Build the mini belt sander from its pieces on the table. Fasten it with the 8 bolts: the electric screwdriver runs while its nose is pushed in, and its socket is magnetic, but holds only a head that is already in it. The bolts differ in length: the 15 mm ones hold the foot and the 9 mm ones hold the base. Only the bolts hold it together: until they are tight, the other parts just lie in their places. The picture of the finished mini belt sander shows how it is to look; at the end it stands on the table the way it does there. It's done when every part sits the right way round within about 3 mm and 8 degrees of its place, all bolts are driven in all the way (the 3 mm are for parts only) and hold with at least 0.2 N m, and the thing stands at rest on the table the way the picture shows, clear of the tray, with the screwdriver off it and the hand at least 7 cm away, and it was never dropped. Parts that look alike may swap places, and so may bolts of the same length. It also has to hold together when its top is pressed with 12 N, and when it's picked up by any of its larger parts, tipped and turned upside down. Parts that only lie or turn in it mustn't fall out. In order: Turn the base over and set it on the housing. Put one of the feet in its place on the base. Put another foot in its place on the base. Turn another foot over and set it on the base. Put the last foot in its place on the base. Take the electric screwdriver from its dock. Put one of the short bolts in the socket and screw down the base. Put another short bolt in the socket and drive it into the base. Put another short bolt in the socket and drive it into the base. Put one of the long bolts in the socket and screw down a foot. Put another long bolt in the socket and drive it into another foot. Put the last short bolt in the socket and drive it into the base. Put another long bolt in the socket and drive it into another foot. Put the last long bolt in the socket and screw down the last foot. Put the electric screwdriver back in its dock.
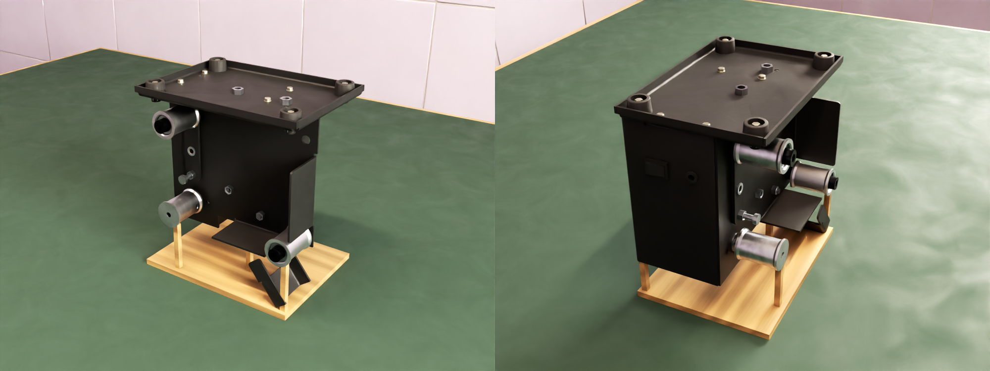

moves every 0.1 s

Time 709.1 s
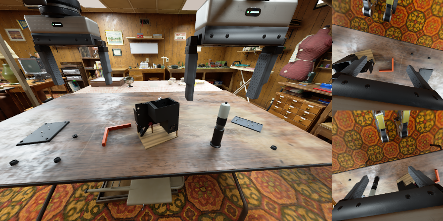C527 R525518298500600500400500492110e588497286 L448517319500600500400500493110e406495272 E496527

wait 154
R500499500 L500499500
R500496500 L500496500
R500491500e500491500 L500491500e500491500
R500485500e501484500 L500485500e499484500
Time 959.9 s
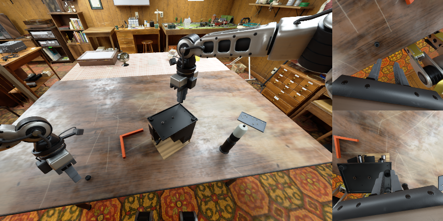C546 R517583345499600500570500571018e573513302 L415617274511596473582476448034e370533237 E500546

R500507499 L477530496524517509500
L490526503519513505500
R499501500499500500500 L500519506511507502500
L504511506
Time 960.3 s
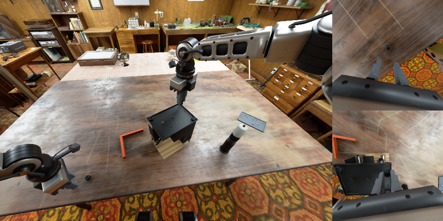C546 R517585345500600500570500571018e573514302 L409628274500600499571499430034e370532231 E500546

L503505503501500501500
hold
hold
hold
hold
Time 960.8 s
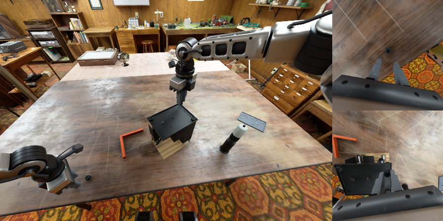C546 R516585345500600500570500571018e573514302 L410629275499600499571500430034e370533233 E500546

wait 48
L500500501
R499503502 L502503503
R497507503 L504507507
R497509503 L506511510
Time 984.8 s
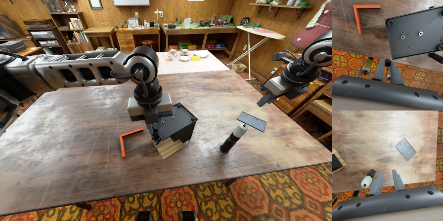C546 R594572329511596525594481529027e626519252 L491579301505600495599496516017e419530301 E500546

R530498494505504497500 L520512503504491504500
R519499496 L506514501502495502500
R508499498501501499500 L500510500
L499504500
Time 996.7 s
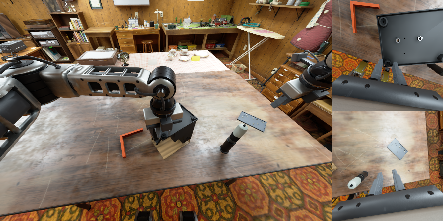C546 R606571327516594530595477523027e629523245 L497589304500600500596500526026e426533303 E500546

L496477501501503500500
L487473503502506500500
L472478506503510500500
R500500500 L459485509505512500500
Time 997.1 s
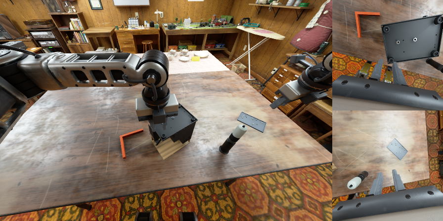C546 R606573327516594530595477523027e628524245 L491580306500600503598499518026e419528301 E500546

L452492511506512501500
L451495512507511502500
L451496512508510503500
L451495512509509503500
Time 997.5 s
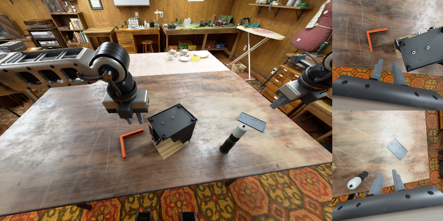C546 R606573327516594530595477523027e629524245 L470577311499599513600501501026e400527291 E500546

L452494513509509504500
L452493514509509504500
L452493514508510505500
L454493513507510505500
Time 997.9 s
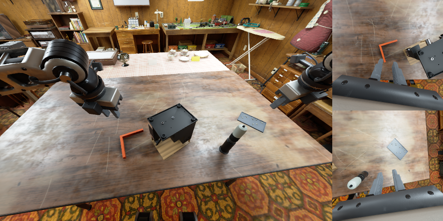C546 R606573327516594530595477523027e629524245 L449575316496596526599507487026e384527275 E500546

L460495512506509504500
L468496509505507503500
L479498506
L488499504501502501500
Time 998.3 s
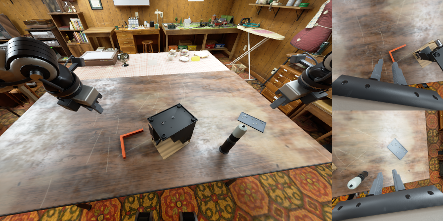C546 R606573327516594530595477523027e629524245 L435573320496594533597512478026e377528263 E500546

L495500502
hold
hold
L500500500
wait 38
B500500501
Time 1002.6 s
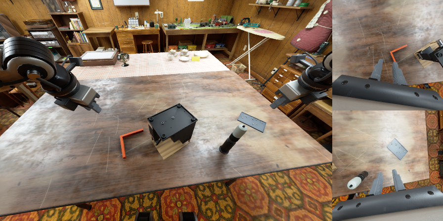C546 R606573327516594530595477523027e629524245 L434573320495594534596513477026e377528262 E500546

R499500501 L499500499 B499500505
R496500504500499500500 L496500497500499500500 B497500511
R492500507500498500500 L493500495500498500500 B495500517
R490499508500497500500 L491500494500497500500 B494500523
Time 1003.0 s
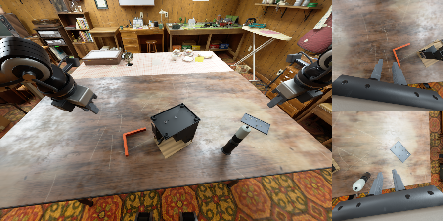C546 R604573329515594530594477525027e628522246 L432573319495594534597513479026e376528262 E500546

R490499509500497500500 L491500494500497500500 B493500528
R490500510500497500500 L491500494500498500500 B491500534
R490500509500498500500 L491500493500498500500 B490499540
R489499509500498500500 L490500493500497500500 B488499545
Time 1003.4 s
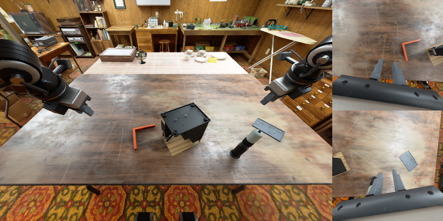C546 R599573333514594531593477528027e627520250 L428573316493594534598513482026e375528259 E500546

R489500509501497500500 L491500494500497500500 B487499550
R490500508501497500500 L491500494500498500500 B486500555
R490499507500498500500 L492500493500498500500 B485500559
R491500507500498500500 L492500494500498500500 B483499563
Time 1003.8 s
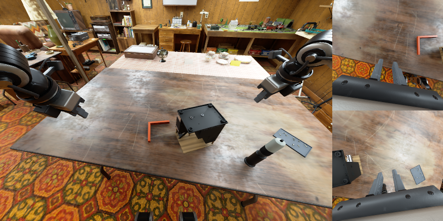C546 R595573336513594531592477532027e626517254 L424573314492594533598513486026e374529255 E500546

R492500506500498500500 L494500495500498500500 B482498567
R493500505500498500500 L495500495500498500500 B482499571
R492500506500498500500 L494500495500498500500 B481499575
R492500506500498500500 L493500496500498500500 B480499577
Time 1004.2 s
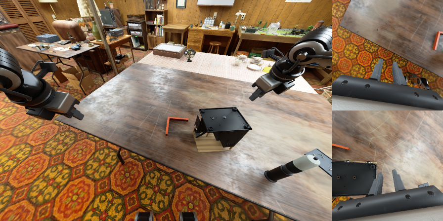C546 R591573339512594532591477534027e624516257 L421573311492594533599513489026e373529252 E500546

R494499504 L495500495 B479498579
R496500503501499500500 L497500496500499500500 B479498581
R496500503 L497500497 B479498584
R495500503500499500500 L497500498500499500500 B479498585
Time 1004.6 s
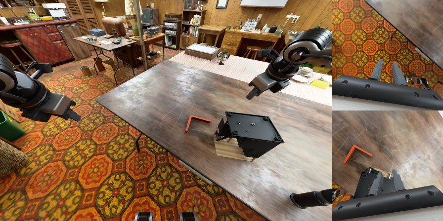C546 R589573341512594532590477536027e623515259 L420573310491594533599513490026e372529250 E500546

R496500502500499500500 L497500498 B478498585
R498500501 L498500498500499500500 B478499585
B478499586
R499499501 B478498585
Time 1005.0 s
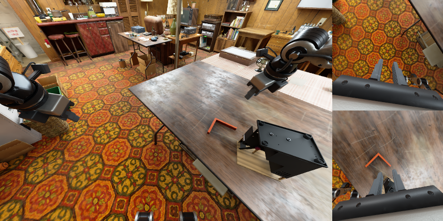C546 R588573341511594532590477536027e623515260 L419573309491594533599512491026e372529249 E500546

R501500500 B478498584
L502499501 B479498583
R502500498 B479499581
R503500498 L502500502499501500500 B480499579
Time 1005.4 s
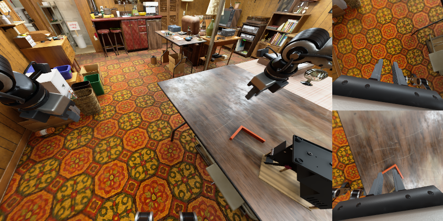C546 R589573341511594532590477536027e623515260 L419573310491594533599512491026e372529249 E500546

R504500497500501500500 L503500502 B480499576
R505500497 L504500503500501501500 B481498573
R506500496500501500500 L505500504 B482498570
R507500496500501500500 L505500504500501500500 B483499566
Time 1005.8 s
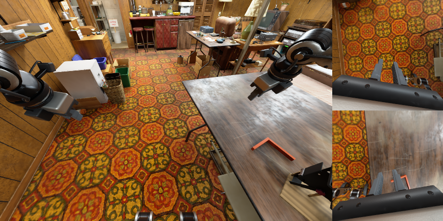C546 R591573340512594532591477535027e623516261 L421573311491594533599513490026e372529247 E500546

R507500495500502500500 L505500504500502500500 B484500562
R507500494500502500500 L505500505500502500500 B485499558
R508500494500502500500 L506500505500502500500 B486499554
R509501494500502500500 L508500505500502500500 B488499549
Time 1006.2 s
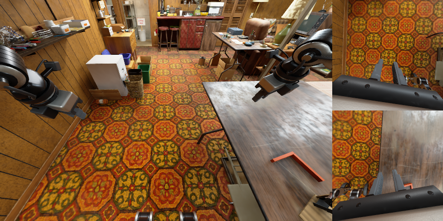C546 R594573337513594531592477533027e624517258 L423573313492594533598513487026e372529249 E500546

R509500493500502500500 L508500506500502500500 B489500543
R509500493500502500500 L508500507500502500500 B490500538
R510500492500502500500 L508500506500503500500 B491500533
R510500492500503500500 L508500506500503500500 B493500527
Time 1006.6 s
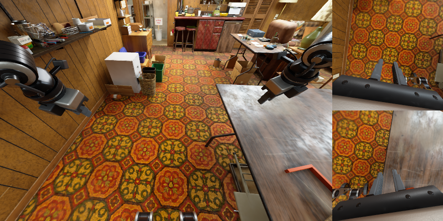C546 R598573334514594531593476529027e626519253 L427573316494594533598513483026e374529256 E500546

R510500492500503500500 L510500506500502500500 B495500521
R511500491500503500500 L510500507500502500500 B496500515
R512500490500502500500 L510500507500503500500e504496511 B498500509
R511500490500502500500e504508487 L510500506500503500500 B498500502
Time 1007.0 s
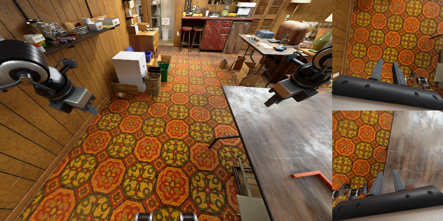C546 R603573330515594531594476526027e628522249 L431573318495594534597513480026e375529259 E500546

R511501489500503500500 L511500507500503500500e505497512 B494500493
R514501486500504500500e504514484 L513500509500504500500 B486500481
R518499482501505500500 L517498509501505500500e509495517 B476500468
R521501477500506500500e504520477 L521499509500505500500 B466501456
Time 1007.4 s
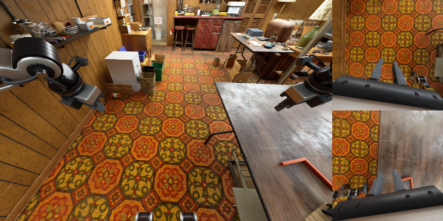C546 R609573324517594530595476520027e629526241 L437574322497594533596513474026e378528264 E500546

R521498478500505500500 L522498511501505500500e512495520 B458502445
R519500479500505500500 L519501509500505500500 B452503437
R515498482500505500500 L517498508500504500500 B447504431
R512500484500504500500 L514500505500504500500 B444504426
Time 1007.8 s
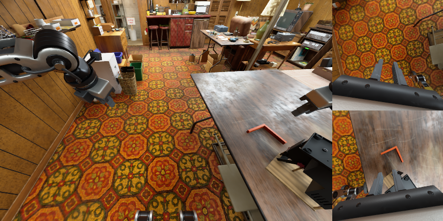C546 R617571315519594528596477512027e629532239 L446571327499594533593513467026e381525273 E500546

R509500488500502500500 L511500504501503500500 B443504424
R506500493 L507500503 B444504425
B446504428
R498500502 L497500499 B449503432
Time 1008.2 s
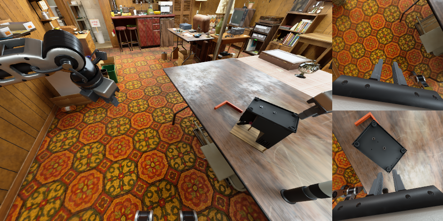C546 R620571312519594528597477511027e630535229 L448571328500594534593513465026e385525276 E500546

R494500507 L493500497500499500500 B454503439
R490500511500498500500 L489500496500498500500 B461502449
R486500515499496500500 L485501495500497499500 B470501460
R484500518499496499500 L482501493500496499500 B479500471
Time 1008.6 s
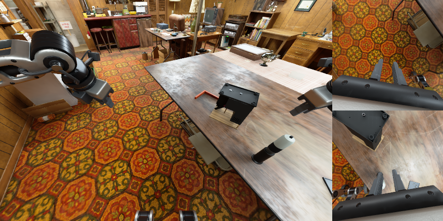C546 R615571317518594529596477515027e630532237 L443571326499594534594513468026e382526272 E500546

R482501521500495499500 L481501492499495500500 B488500484
R480500522500495500500 L480501490499494500500 B497500493
R483500518500496500500e497485519 L483501492500495500500 B504500492
B509500484
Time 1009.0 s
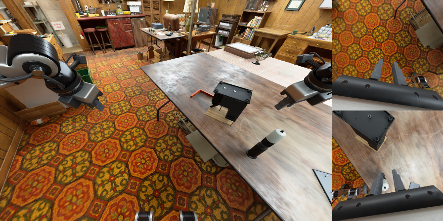C546 R608572325517594530595476521027e629526243 L436572322497594534596513475026e378527263 E500546

R504501497500501500500 L503500502500501500500 B513500474
R511501488500503501500 L511500506499503500500 B517499465
R514500486500503501500 L515500509500504500500 B521499456
R514500485500504500500 L515500509500504501500 B524499448
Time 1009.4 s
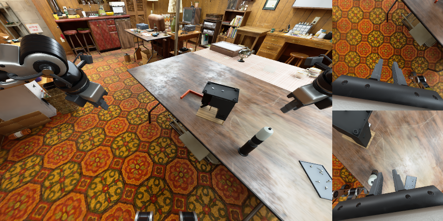C546 R612572320518594529596477517027e629528240 L440572324498594534595513471026e379527264 E500546

R513500485500504500500 L514500508500504500500 B528499441
R511500486500503500500 L512500507500504500500 B531498435
R510501488500503500500e500512489 L511500506500503500500 B534498430
R509501490500503500500 L510500505500502500500 B535497426
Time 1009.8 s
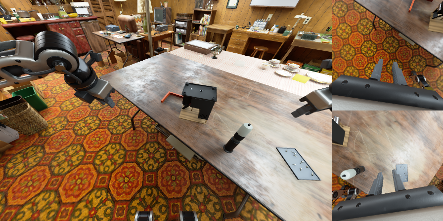C546 R617571314519594529597477512027e630532234 L445571327500594534593513466026e381526268 E500546

R507500491500502500500 L509499504500502500500 B537497422
R506499492500502500500 L507499504500502500500 B538497420
R505501494499502500500 L505500503500502500500 B539497419
R502501497 B539497419
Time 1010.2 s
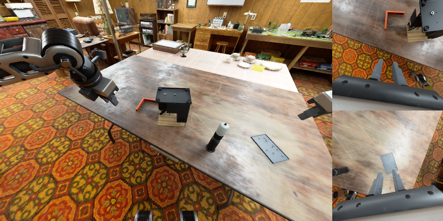C546 R619571311520594528597477509027e630534229 L448571329501594533592512464026e385526276 E500546

L501500500 B538497420
R500500500 B537497422
R499500502 L498500499e498496498 B535498426
R497500505500499500500e500497505 L496500498501499500500 B533498431
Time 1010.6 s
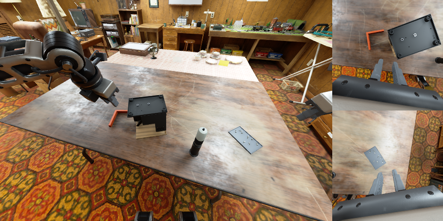C546 R619573312520594528597477510027e630535230 L447573329500594534592513464026e383528270 E500546

R494500507500498499500 L493500496501498500500e496499494 B531498436
R494500508500498500500 L492500495500497500500 B528498442
R493499510500497500500 L492499495500497500500 B524499449
R490501511500497500500 L490501493500497500500 B520500457
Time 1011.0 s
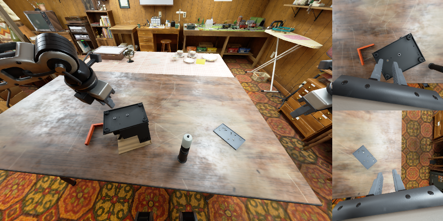C546 R616572315519594528596477513027e630532232 L444573327499594534594513467026e382527272 E500546

R488499513500497500500 L488500493500497500500 B516500466
R488499514500496500500 L486500493500497500500 B512500475
R488500515500496500500 L486500492500496500500 B508500484
R486500515500496500500 L486499491500496500500 B504500492
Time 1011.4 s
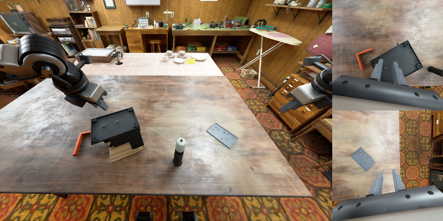C546 R610572322517594529595477519027e630528239 L438572323497594534595513473026e379527267 E500546

R486499515501496500500 L486500491500496500500
R488500512500497500500 L488500492500497500500
R492500507500498500500 L493500495500498500500
R496500504 L496500498
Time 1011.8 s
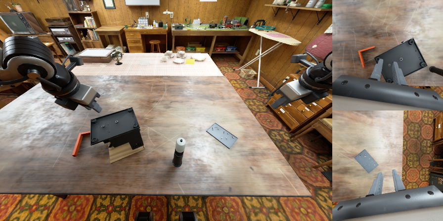C546 R606572327516594530595477523027e629525245 L434572321496594534596513476026e377527262 E500546

hold
hold
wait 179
R499501500 L501500500
R497505501 L505499498
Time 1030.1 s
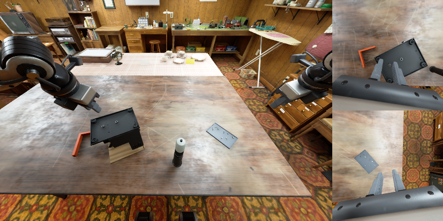C546 R606572327516594530595477522027e629525245 L434572321496594534596513476026e377528262 E500546

R494510502499501500500 L511499496499500500500
R488520504499503501500 L523499493497500499500
R483530506499504502484 L533499490496500499536
R479538507498507503500 L542499486495500498500
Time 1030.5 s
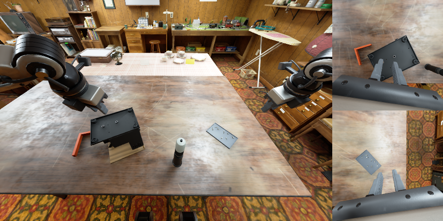C546 R601581328516595528596478519025e628524250 L443572318497595531596511476038e381527269 E500546

R477542506498510504500 L547500484494500498500
R475545503498513506500 L549502483494500498500e531494537
R476546500498515508500e491504524 L549503483494499498500
R476545496498517509500 L549502484495499497500
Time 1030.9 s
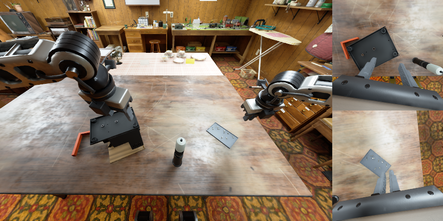C546 R590600330513597522599487502011e624525262 L464572311499597522597506476062e394524285 E500546

R476543494499518509500 L549503484495499497500
R477540493499516508500 L549503484495499498500
R480533494499512507500 L550500485495499499500
R485522495499508505500 L550499486495500499500
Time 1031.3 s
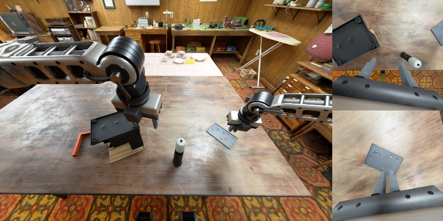C546 R581618327505598518598498479011e620530269 L485573304501599515597502477062e413524298 E500546

R491513497499504503500e496502507 L550499486495501500500
R496506499500502501500 L549499487494501501500
L547502488493501501500
R500500500 L536512491493502501500
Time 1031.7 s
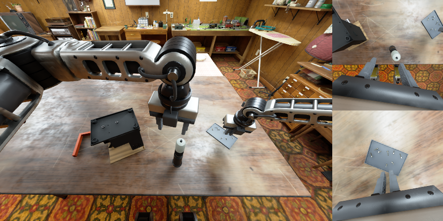C546 R578622326504598517597501474011e619531271 L507574298500600506597501476062e435524305 E500546

L522521494494502501500
L510521498496501500500
L503515500
L500507500
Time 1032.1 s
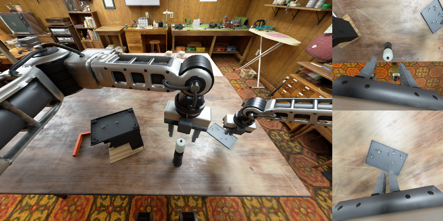C546 R578622327504598517597500474011e619531271 L513581297499600500597501474062e442529305 E500546

hold
hold
hold
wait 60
L500503500
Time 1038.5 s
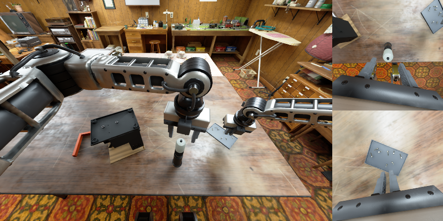C546 R578622327504598517597501475011e619531271 L513582297499600500597501474062e442529305 E500546

L500508500
L500514500
L501520501
L501525501
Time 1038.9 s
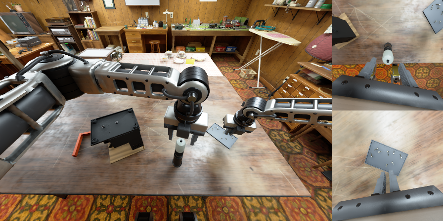C546 R578621327504598517597501475011e619531271 L513588297499600500597501474062e442532305 E500546

L500527500
L500527500
L500526500
L500523500
